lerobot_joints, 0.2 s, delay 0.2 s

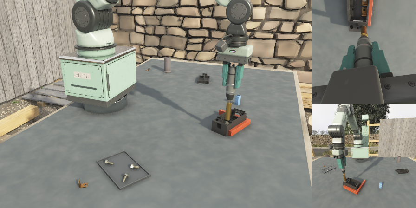R joints 8 45 7 90 -7 46 -78, 539 -61 190, 0 0 -100, 99 -17 0, 30. Camera 638 -919 476, -36 84 -40, 92 39 -1
{"j1.pos": 7.6, "j2.pos": 44.7, "j3.pos": 6.7, "j4.pos": 90.1, "j5.pos": -6.8, "j6.pos": 45.6, "j7.pos": -78.5, "grip.pos": 32}

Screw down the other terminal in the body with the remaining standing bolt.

{"j1.pos": 7.8, "j2.pos": 45.6, "j3.pos": 6.6, "j4.pos": 90.3, "j5.pos": -7.0, "j6.pos": 44.4, "j7.pos": -78.6, "grip.pos": 21}
